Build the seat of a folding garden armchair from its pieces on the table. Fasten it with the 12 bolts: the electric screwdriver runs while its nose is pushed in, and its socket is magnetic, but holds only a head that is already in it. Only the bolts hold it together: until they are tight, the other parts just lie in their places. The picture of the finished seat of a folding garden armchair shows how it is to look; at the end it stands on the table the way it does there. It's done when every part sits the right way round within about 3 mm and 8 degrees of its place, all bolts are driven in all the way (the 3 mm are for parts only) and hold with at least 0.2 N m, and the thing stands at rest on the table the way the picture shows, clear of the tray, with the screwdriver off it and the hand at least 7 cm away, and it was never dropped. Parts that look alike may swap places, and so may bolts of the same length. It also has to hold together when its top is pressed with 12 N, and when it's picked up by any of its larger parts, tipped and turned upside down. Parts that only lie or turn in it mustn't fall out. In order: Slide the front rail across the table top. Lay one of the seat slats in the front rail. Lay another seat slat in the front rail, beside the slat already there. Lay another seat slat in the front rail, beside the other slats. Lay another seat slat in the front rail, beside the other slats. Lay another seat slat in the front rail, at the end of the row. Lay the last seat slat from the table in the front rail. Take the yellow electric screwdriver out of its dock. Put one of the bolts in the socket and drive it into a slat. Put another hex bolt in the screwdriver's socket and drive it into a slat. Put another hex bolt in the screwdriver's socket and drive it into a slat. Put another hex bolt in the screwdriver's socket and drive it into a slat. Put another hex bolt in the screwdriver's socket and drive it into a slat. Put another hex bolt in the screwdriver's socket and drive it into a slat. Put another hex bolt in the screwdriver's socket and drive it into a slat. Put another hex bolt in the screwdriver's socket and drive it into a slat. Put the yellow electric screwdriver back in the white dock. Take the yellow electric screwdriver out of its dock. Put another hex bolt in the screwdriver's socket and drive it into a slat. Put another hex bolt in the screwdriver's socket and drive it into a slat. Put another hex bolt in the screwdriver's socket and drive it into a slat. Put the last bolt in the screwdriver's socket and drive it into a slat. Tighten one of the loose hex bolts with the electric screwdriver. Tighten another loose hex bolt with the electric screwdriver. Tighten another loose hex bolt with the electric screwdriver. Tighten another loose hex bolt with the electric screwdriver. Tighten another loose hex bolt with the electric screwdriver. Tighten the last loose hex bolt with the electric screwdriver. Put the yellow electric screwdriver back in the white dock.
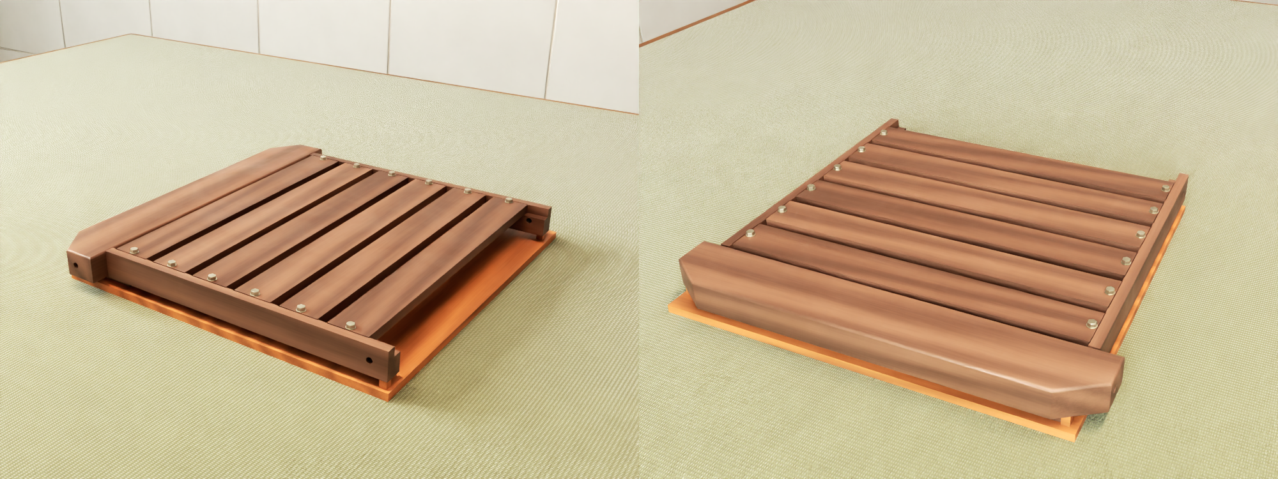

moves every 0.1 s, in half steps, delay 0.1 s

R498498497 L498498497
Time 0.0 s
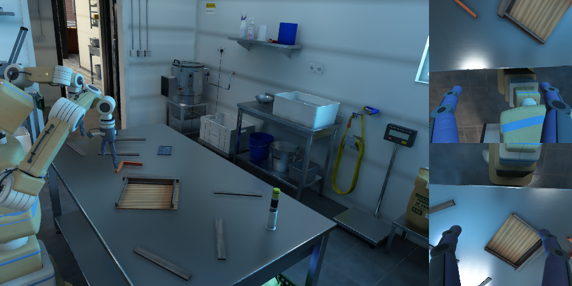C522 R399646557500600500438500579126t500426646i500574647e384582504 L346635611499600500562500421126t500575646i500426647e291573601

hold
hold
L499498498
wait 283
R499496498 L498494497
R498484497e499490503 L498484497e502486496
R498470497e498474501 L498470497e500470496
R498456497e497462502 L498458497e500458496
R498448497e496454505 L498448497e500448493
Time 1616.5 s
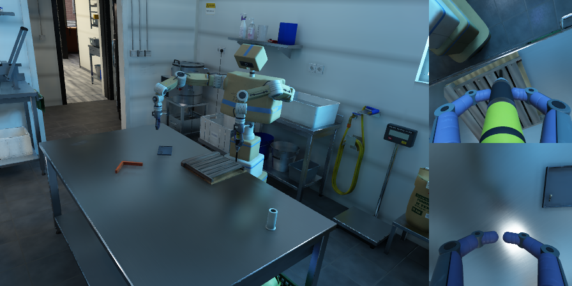C522 R410699806501600499499499400006t500489630i500511630e445609843 L550681709501600501531500405025t500522630i500480631e599593726

L502496506
L500496504
L500496500
L503498498
L506498498
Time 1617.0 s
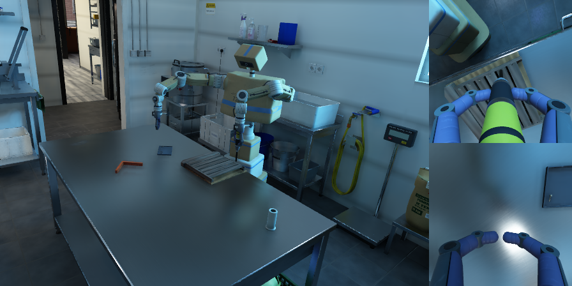C522 R410699806501600499499499400006t500489630i500511630e445609843 L550681710501600501532500405025t500522630i500480631e599593727

L508496502
hold
L502496503
L501498502
hold
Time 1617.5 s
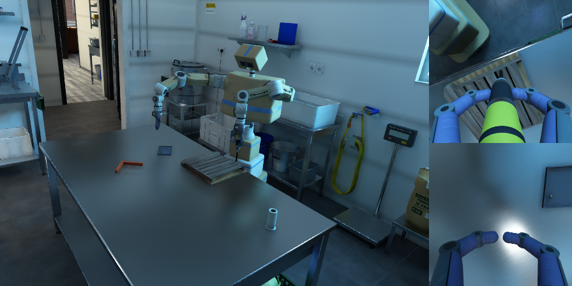C522 R410699806501600499499499400006t500489630i500511630e445609843 L551681710501600501532500405025t500522630i500480631e599593726

hold
L504496502
hold
hold
hold
hold
hold
hold
hold
hold
hold
hold
hold
Lt500480487
hold
hold
hold
Lt500480488
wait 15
L504498502
L504502502
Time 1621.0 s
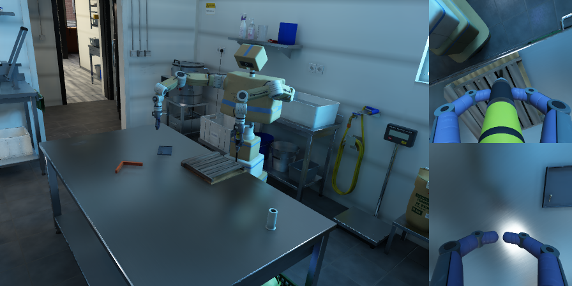C522 R410699806501600499499499400006t500489630i500511630e445609843 L550682710501600501532500405025t500522630i500480631e599593726

L504504502
hold
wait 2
L504498502
L504500502
hold
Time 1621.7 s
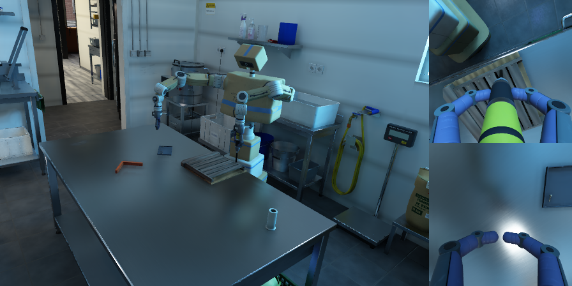C522 R410699806501600499499499400006t500489630i500511630e445609843 L550683710501600501532500405025t500522630i500480631e599594726

hold
L502498503
hold
L502498503
L504498502
L506498501
L504498500
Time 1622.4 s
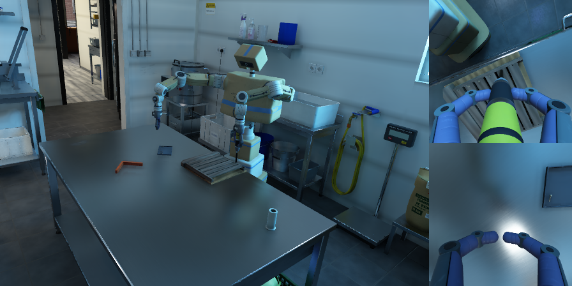C522 R410699806501600499499499400006t500489630i500511630e445609843 L550683710501600500532500405025t500522630i500480631e599594726

L504498500
L504498500
hold
L506498498
hold
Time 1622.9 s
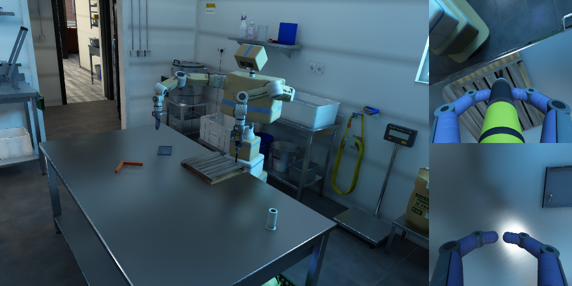C522 R410699806501600499499499400006t500489630i500511630e445609843 L550683710501600501532500405025t500522630i500480630e599594726

L504498502
hold
L502500503
hold
hold
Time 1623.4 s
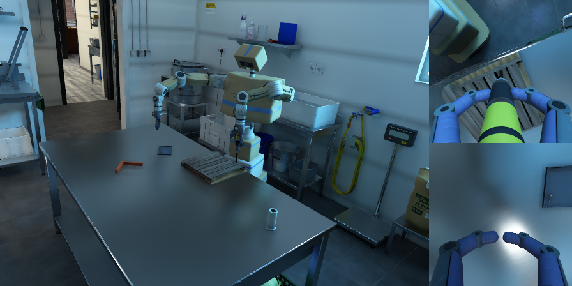C522 R410699806501600499499499400006t500489630i500511630e445609843 L550683710501600501532500405025t500522630i500480630e599594726

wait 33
L504498502
L503496501
L503494501
hold
L504494502
L502494503
hold
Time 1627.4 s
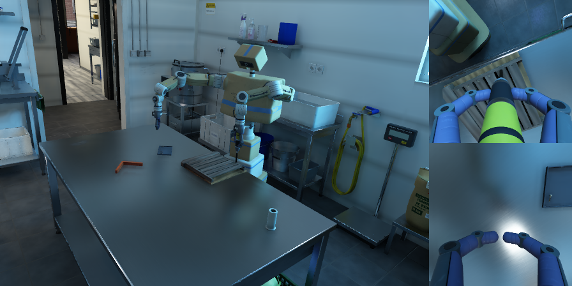C522 R410699806501600499499499400006t500489630i500511630e445609843 L550683710501600501532500405025t500522630i500480631e599594726

L504496502
L506498501
L506500501
L504500502
L502498503
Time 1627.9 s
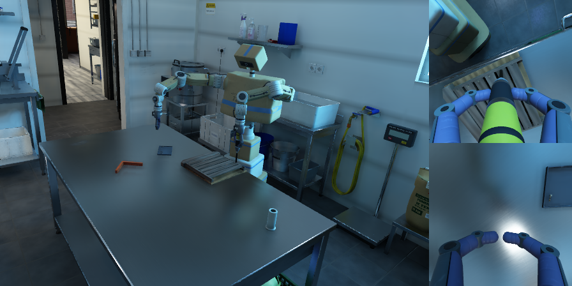C522 R410699806501600499499499400006t500489630i500511630e445609843 L550683710501600501532500405025t500522630i500480631e599594726

hold
L503498505
hold
L504498502
hold
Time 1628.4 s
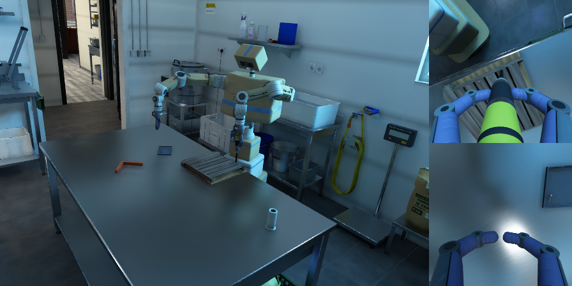C522 R410699806501600499499499400006t500489630i500511630e445609843 L550683710501600500532500405025t500522630i500480631e599594726

hold
L504498500
hold
L507496500
hold
